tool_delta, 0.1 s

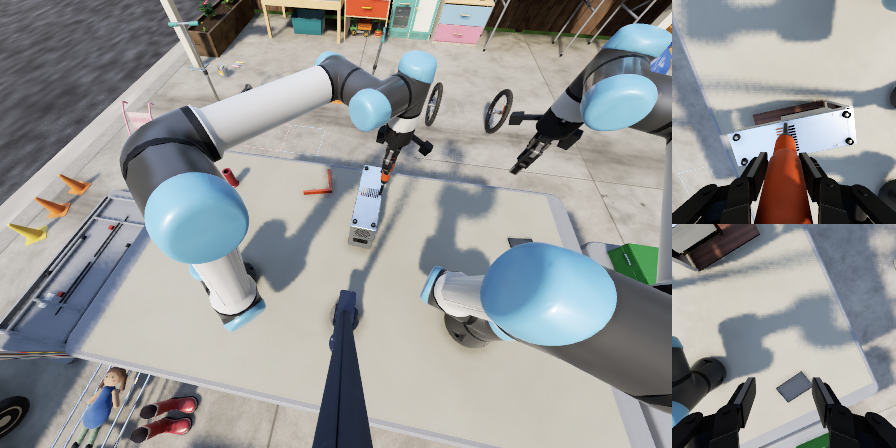R 522 466 461, 0 100 0, 64 0 77, 60. L 168 523 503, 1 100 0, -43 1 -90, 42. Camera 846, 0 87 49, 100 0 0

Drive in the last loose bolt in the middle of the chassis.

L500500505500500500491
